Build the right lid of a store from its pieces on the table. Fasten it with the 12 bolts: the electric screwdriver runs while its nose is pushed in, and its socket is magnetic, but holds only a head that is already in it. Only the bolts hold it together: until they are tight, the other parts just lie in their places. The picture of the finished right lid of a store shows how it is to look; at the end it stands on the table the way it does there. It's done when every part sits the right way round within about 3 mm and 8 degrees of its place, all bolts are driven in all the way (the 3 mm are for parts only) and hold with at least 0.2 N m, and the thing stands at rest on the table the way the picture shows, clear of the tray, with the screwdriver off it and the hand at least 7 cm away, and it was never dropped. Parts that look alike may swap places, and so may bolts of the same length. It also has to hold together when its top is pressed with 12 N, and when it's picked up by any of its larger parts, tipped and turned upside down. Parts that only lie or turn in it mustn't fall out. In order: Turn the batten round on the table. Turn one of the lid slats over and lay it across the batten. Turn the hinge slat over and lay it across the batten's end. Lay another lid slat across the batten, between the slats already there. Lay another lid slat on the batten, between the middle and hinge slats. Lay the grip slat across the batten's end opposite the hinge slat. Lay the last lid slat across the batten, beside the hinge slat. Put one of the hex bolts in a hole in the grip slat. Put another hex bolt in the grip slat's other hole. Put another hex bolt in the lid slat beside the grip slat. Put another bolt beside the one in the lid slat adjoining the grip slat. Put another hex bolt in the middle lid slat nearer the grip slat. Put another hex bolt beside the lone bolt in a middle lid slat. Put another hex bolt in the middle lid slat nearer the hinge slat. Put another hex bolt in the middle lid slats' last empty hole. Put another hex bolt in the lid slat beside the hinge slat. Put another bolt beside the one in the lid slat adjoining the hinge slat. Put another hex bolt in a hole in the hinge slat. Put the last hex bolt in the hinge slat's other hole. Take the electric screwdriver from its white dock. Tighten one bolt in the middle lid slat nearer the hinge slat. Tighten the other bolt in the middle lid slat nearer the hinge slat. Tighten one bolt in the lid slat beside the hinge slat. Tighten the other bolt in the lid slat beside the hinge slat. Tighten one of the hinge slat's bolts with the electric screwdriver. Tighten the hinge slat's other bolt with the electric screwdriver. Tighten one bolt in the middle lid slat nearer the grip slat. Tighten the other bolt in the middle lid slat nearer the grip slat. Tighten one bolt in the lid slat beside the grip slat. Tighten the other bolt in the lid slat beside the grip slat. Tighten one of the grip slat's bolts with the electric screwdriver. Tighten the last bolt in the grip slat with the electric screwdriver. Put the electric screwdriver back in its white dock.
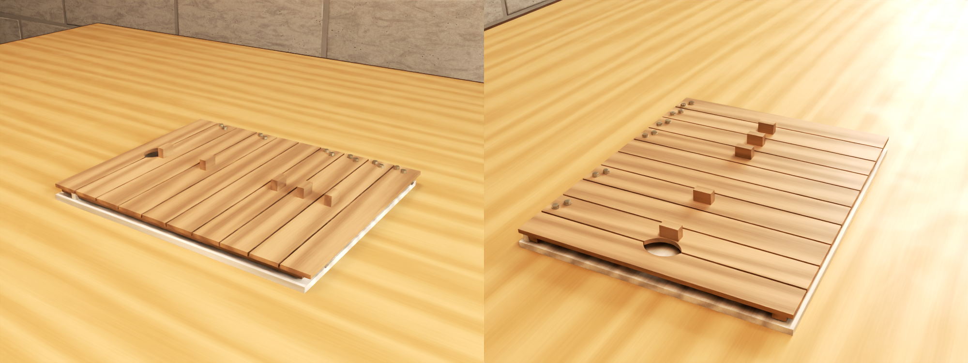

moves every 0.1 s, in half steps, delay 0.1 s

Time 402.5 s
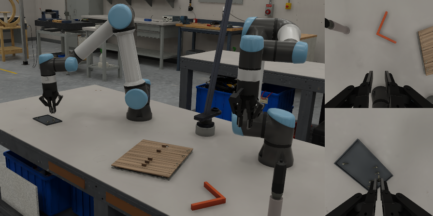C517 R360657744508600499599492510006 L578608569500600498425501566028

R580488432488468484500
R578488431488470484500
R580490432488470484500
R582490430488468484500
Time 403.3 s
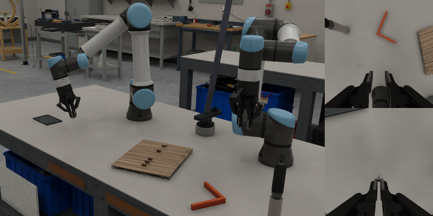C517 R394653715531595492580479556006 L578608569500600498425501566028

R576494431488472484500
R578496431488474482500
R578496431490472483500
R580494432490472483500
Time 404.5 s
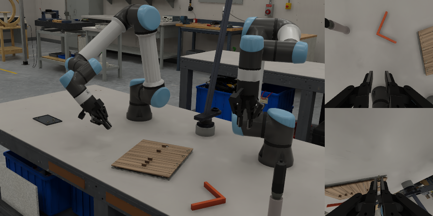C517 R448650668565576504520478595006 L578608569500600498425501566028

R578500431492478482500
R578502431492480482500
R580504430492480482500
R580504432492480482500
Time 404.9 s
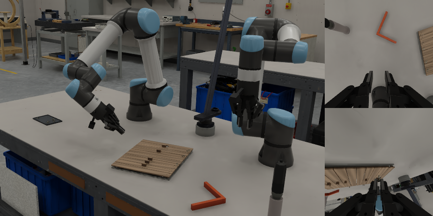C517 R465650653572568512501481598006 L578608569500600498425501566028

R580504432494480482500
R580502430494480482500
R578502431494480482500
R578504431494482482500
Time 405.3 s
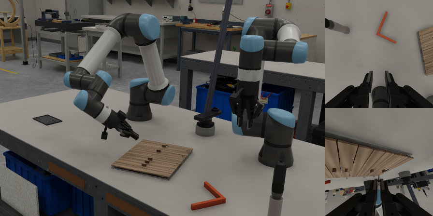C517 R482651638577559522483486598006 L578608569500600498425501566028

R577506433496482483500
R580506432496482483500
R579508434496484483500
R577508433498484483500
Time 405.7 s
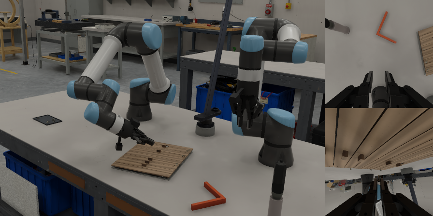C517 R496651626580552530470491595006 L578608569500600498425501566028

R575510433498484483500
R572512436498484483500
R559520449499488487500
R543528463501492490500
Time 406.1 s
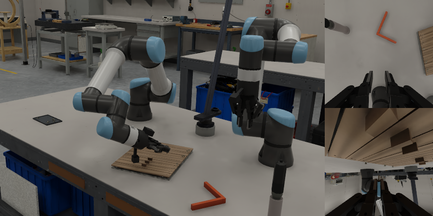C517 R512653612581543540457497590006 L578608569500600498425501566028

R522532479
R509532490
R501524496498500499500
R500514500
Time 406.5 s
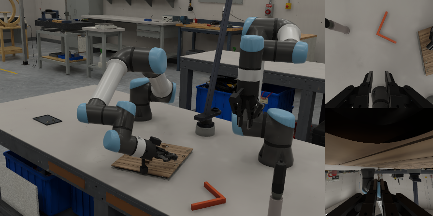C517 R519659606581539543454499589006 L578608569500600498425501566028

R500506500
hold
hold
hold
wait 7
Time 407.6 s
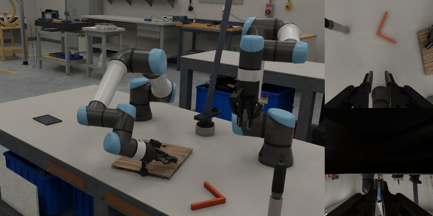C517 R519661606581540543454499589006 L578608569500600498425501566028

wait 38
R500502500
R500506500
R498506499
hold
R499502498
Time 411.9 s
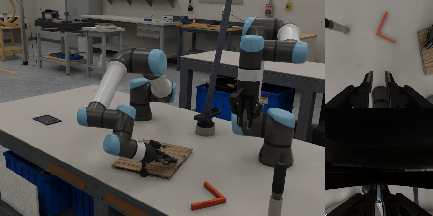C517 R518662606581540543454499589006 L578608569500600498425501566028

hold
R500502500
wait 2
R500502500
hold
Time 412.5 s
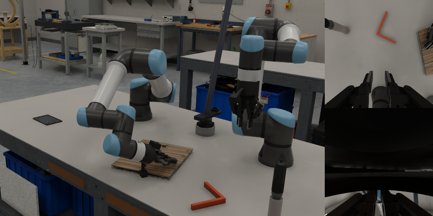C517 R518662606581540543454499589006 L578608569500600498425501566028

hold
hold
R502500499
R502502501
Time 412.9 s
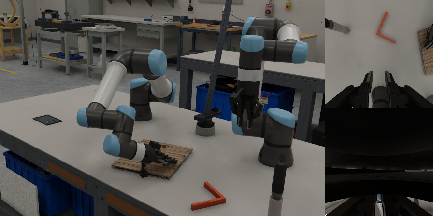C517 R518662606581540543454499589006 L578608569500600498425501566028

hold
hold
hold
hold
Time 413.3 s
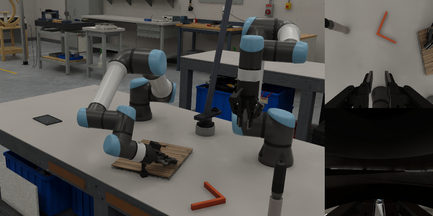C517 R519663606581540543454499589006 L578608569500600498425501566028

R500502500
hold
hold
R500502500
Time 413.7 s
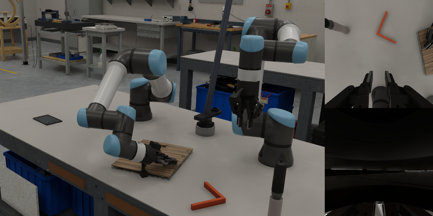C517 R518663606581540543454499589006 L578608569500600498425501566028

hold
hold
hold
hold
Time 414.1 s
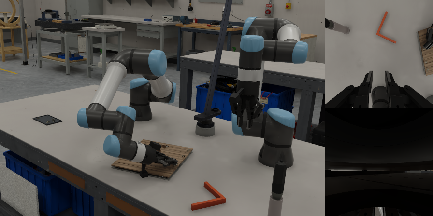C517 R519663606581540543454499589006 L578608569500600498425501566028

hold
hold
hold
hold
hold
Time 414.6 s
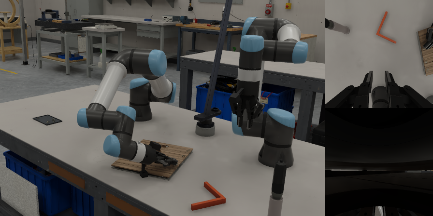C517 R519663606581540543454499589006 L578608569500600498425501566028

hold
hold
hold
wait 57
R500502500500500500514
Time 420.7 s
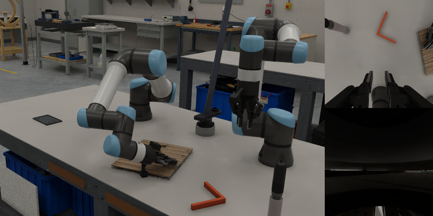C517 R519663606581540543454499589006 L578608569500600498425501566028

R500502500500500500508
R500500500
hold
R500498500
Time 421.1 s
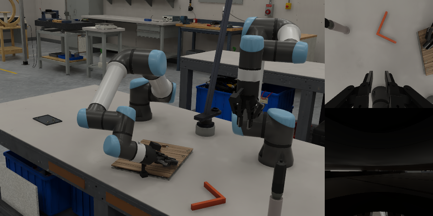C517 R519663606581540543454499589014 L578608569500600498425501566028

R500492500
R500482500
R498466501
R490456508503502503496
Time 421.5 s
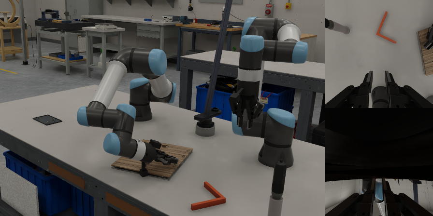C517 R518659606581540543454499589014 L578608569500600498425501566028

R474454522506508508500
R458462535509512513500
R440476548512516516500
R427488558513520520500
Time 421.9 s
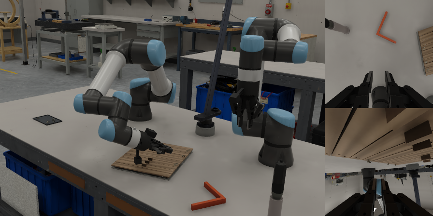C517 R512652612581543539460492591010 L578608569500600498425501566028

R422494560515522522500
R420494562515524522500
R419496564517524523500
R422494560517524523500
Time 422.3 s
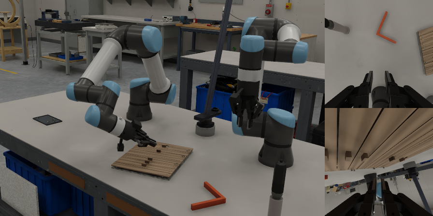C517 R494650625580551530479476595010 L578608569500600498425501566028

R422494560517526523500
R422496560517526523500
R422496562517526521500
R424496561517526521500
